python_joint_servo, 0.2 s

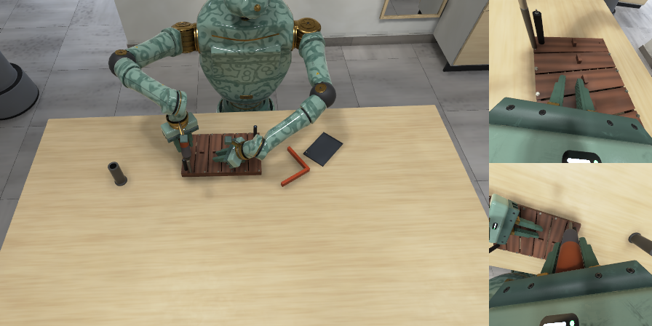R joints 124 40 -99 90 -114 114 -19, 577 -224 193, 1 1 -100, 50 -86 0, 34. L joints 102 9 -109 73 -44 51 -94, 522 -120 48, -27 -75 -60, -94 34 0, 20. Torso joints 184. Base. Camera 1361 -21 1190, -58 0 -82, 2 100 -1
right.servo_j([2.170, 0.705, -1.719, 1.563, -1.985, 1.987, -0.333])
right.gripper.move(0.034)
left.servo_j([1.788, 0.165, -1.907, 1.268, -0.764, 0.890, -1.638])
left.gripper.move(0.020)
torso.move(0.184)
base.move(0.000, 0.000, 0.000)

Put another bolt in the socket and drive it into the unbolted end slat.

right.servo_j([2.173, 0.700, -1.727, 1.548, -1.988, 1.993, -0.346])
right.gripper.move(0.000)
